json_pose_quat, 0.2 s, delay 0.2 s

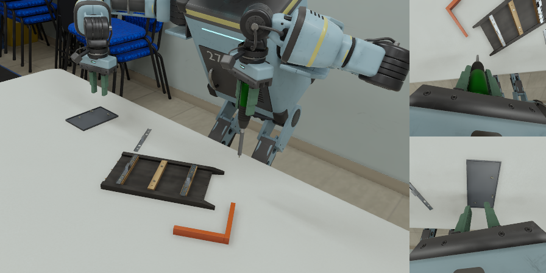R 423 -300 863, 0 0 -100, 27 -96 0, 30. L 431 266 1014, 0 0 -100, -33 -94 0, 31. Base. Camera 1243 747 1461, -70 -51 -50, -62 78 8
{"right": {"position": [0.423, -0.300, 0.863], "rotation": [0.000, -0.990, -0.139, -0.001], "gripper": 0.030}, "left": {"position": [0.431, 0.266, 1.014], "rotation": [0.000, -0.986, 0.166, 0.002], "gripper": 0.031}, "base": [0.000, 0.000, 0.000]}

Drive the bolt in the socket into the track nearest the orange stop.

{"right": {"gripper": 0.029}, "left": {"position": [0.452, 0.252, 1.006], "rotation": [0.001, -0.986, 0.166, 0.001], "gripper": 0.000}}
